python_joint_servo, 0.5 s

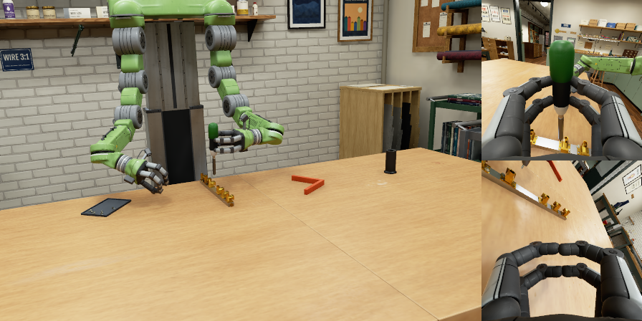R joints 25 0 28 53 94 -92 -28, 585 -184 830, 53 74 -41, 69 -11 71, 0, tips 18 -10 124, 18 3 120, -18 6 121, -18 -7 121. L joints 8 -3 35 49 124 -106 31, 529 4 938, 17 -99 0, -98 -17 10, 21, tips 19 18 145, 18 -20 145, -18 -19 145, -18 18 145. Torso joints 727. Base. Camera 1921 -415 1242, -91 34 -25, 36 93 -5
right.servo_j([0.435, -0.003, 0.495, 0.932, 1.649, -1.603, -0.480])
right.gripper.move(0.000)
right.move_thumb(0.018, -0.010, 0.124)
right.move_index(0.018, 0.003, 0.120)
right.move_middle(-0.018, 0.006, 0.121)
right.move_ring(-0.018, -0.007, 0.121)
left.servo_j([0.133, -0.053, 0.616, 0.850, 2.162, -1.851, 0.533])
left.gripper.move(0.021)
left.move_thumb(0.019, 0.018, 0.145)
left.move_index(0.018, -0.020, 0.145)
left.move_middle(-0.018, -0.019, 0.145)
left.move_ring(-0.018, 0.018, 0.145)
torso.move(0.727)
base.move(0.000, 0.000, 0.000)

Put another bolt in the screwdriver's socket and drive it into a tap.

right.servo_j([0.435, 0.060, 0.517, 1.041, 1.335, -1.802, -0.928])
right.move_thumb(0.018, -0.012, 0.130)
right.move_index(0.018, 0.012, 0.130)
right.move_middle(-0.018, 0.012, 0.131)
right.move_ring(-0.018, -0.012, 0.130)
left.servo_j([0.134, -0.016, 0.577, 0.808, 2.162, -1.856, 0.493])
left.gripper.move(0.007)
left.move_thumb(0.019, -0.013, 0.128)
left.move_index(0.017, 0.024, 0.118)
left.move_middle(-0.019, 0.023, 0.118)
left.move_ring(-0.019, -0.025, 0.116)
